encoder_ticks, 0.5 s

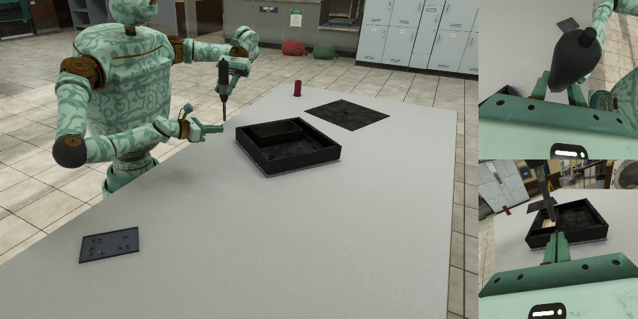R joints 71 47 -87 128 -3 -31 -98, 489 -2 908, 56 81 -19, 82 -57 0, 2. L joints 95 36 -63 105 130 -81 0, 501 15 1051, 0 -75 -67, -100 0 0, 35. Torso joints 224. Base. Camera 1086 -910 1407, -43 75 -50, 87 49 0
2859,2582,1055,3499,2013,1699,936,2,3133,2454,1329,3238,3530,1128,2052,35,224,0,0,2048

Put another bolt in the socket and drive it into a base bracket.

2869,2562,1051,3486,2026,1690,935,0,3133,2455,1330,3239,3531,1128,2052,0,224,0,0,2048
